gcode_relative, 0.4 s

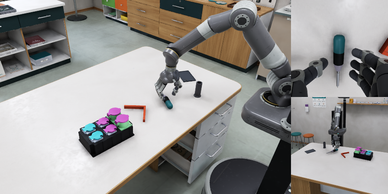R 595 186 84, 8 -5 -100, 54 84 0, 54, tips 0 -40 175, 30 37 178, 0 37 178, -30 37 178. Base. Camera -129 1197 915, 55 -61 -57, -74 -67 1

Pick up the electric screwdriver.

G91 G1 X-1.6 Y-2.1 Z-5.6 A2.5 B4.0 C0.5 S54.1
